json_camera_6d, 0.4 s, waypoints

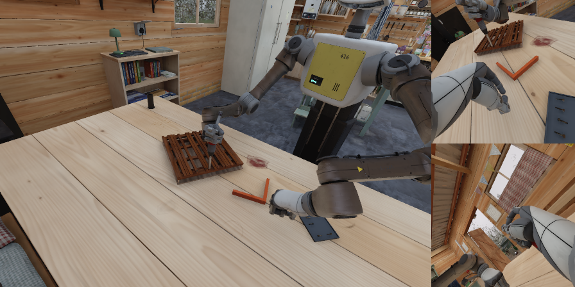R 45 -25 699, 69 30 -66, -69 -4 -73, 0, tips 25 81 121, 25 86 104, 6 46 78, -12 38 73. L 224 233 656, 6 73 69, 81 37 -46, 0, tips 18 -41 122, 19 -61 124, 7 -47 80, -11 -43 71. Base. Camera 605, 9 -82 -57
{"right": {"position": [0.045, -0.025, 0.699], "rotation": [0.240, -0.955, -0.177, -0.685, -0.038, -0.727], "gripper": 0.000, "thumb": [0.025, 0.081, 0.121], "index": [0.025, 0.086, 0.104], "middle": [0.006, 0.046, 0.078], "ring": [-0.012, 0.038, 0.073]}, "left": {"position": [0.224, 0.233, 0.656], "rotation": [0.582, -0.582, 0.567, 0.811, 0.367, -0.456], "gripper": 0.000, "thumb": [0.018, -0.041, 0.122], "index": [0.019, -0.061, 0.124], "middle": [0.007, -0.047, 0.080], "ring": [-0.011, -0.043, 0.071]}, "base": [0.000, 0.000, 0.000]}

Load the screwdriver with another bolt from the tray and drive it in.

{"right": {"position": [0.043, -0.022, 0.702], "rotation": [0.224, -0.959, -0.173, -0.694, -0.032, -0.719], "gripper": 0.000, "thumb": [0.028, 0.096, 0.109], "index": [0.025, 0.079, 0.103], "middle": [0.006, 0.047, 0.075], "ring": [-0.012, 0.041, 0.069]}, "left": {"position": [0.275, 0.242, 0.647], "rotation": [0.775, -0.483, 0.409, 0.611, 0.405, -0.680], "gripper": 0.000, "thumb": [0.019, -0.041, 0.123], "index": [0.019, -0.061, 0.124], "middle": [0.006, -0.047, 0.080], "ring": [-0.011, -0.044, 0.071]}, "base": [0.000, 0.000, 0.000]}
